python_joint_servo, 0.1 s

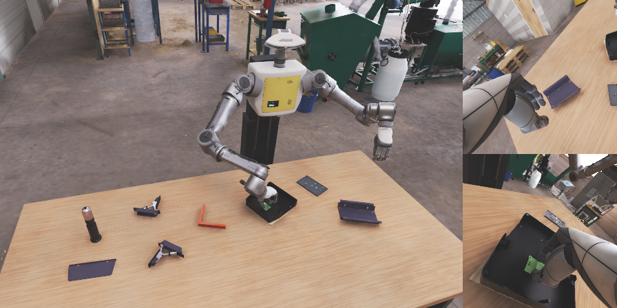R joints 42 47 -44 86 101 -81 -78, 587 -237 792, -2 4 -100, -37 93 4, 10, tips 16 32 134, 17 70 136, 7 47 77, -11 43 71. L joints 29 52 -10 121 59 -89 18, 611 327 1017, 0 0 -100, -90 43 0, 22, tips 15 -32 134, 25 -70 135, 7 -70 135, -12 -70 132. Torso joints 730. Base. Camera 1579 -758 1892, -77 25 -58, 29 96 4
right.servo_j([0.737, 0.826, -0.772, 1.507, 1.759, -1.416, -1.361])
right.gripper.move(0.010)
right.move_thumb(0.016, 0.032, 0.134)
right.move_index(0.017, 0.070, 0.136)
right.move_middle(0.007, 0.047, 0.077)
right.move_ring(-0.011, 0.043, 0.071)
left.servo_j([0.508, 0.916, -0.167, 2.119, 1.025, -1.548, 0.312])
left.gripper.move(0.022)
left.move_thumb(0.015, -0.032, 0.134)
left.move_index(0.025, -0.070, 0.135)
left.move_middle(0.007, -0.070, 0.135)
left.move_ring(-0.012, -0.070, 0.132)
torso.move(0.730)
base.move(0.000, 0.000, 0.000)

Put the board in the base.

right.servo_j([0.743, 0.834, -0.765, 1.518, 1.766, -1.424, -1.350])
right.gripper.move(0.011)
right.move_thumb(0.016, 0.031, 0.134)
right.move_index(0.017, 0.069, 0.136)
right.move_middle(0.007, 0.047, 0.079)
right.move_ring(-0.011, 0.044, 0.071)
left.move_thumb(0.016, -0.031, 0.134)
left.move_middle(0.007, -0.069, 0.135)
